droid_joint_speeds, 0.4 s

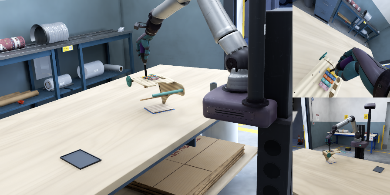R joints 13 35 -9 77 11 32 -8, 673 -183 280, 0 1 -100, 95 -30 -1, 25, tips 17 24 124, 20 64 126, 4 65 125, -13 59 122, -28 61 109. Torso joints 676. Base. Camera -508 1315 622, 59 -75 -28, -80 -60 -6

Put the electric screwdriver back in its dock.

[0.05, -0.02, 0.06, -0.01, 0.02, 0.04, -0.10, 0.89, -0.002, 0.000, 0.000, 0.000, 0.000, 0.000, 0.000, 0.000, 0.000, 0.000, 0.000, 0.000, 0.000, 0.000, 0.000, 0.000, 0.000, 0.000, 0.000]
